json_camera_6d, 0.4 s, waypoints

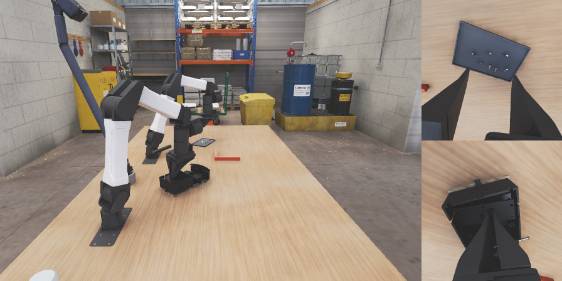R -152 138 1030, -6 91 42, -71 -34 62, 7. L -56 -84 1612, 3 96 29, 30 -28 91, 62. Camera 498, -1 -96 -30
{"right": {"position": [-0.152, 0.138, 1.030], "rotation": [-0.704, 0.257, -0.662, -0.708, -0.335, 0.622], "gripper": 0.007}, "left": {"position": [-0.056, -0.084, 1.612], "rotation": [-0.955, -0.062, 0.291, 0.296, -0.281, 0.913], "gripper": 0.062}}

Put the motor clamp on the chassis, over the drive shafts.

{"right": {"position": [-0.153, 0.139, 1.031], "rotation": [-0.707, 0.259, -0.658, -0.705, -0.323, 0.631], "gripper": 0.000}, "left": {"position": [-0.056, -0.085, 1.612], "rotation": [-0.955, -0.062, 0.290, 0.295, -0.280, 0.914], "gripper": 0.062}}
